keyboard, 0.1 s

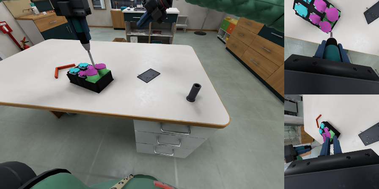R -8 131 614, -71 67 21, 70 64 32, 11. L -248 145 482, 1 100 1, 99 -1 -10, 36. Base. Camera 446, 0 72 70, 100 0 0

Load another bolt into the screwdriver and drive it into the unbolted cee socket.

R> d1 f20 s1 k4 e4 l2 L> a5 f6 s4 x6
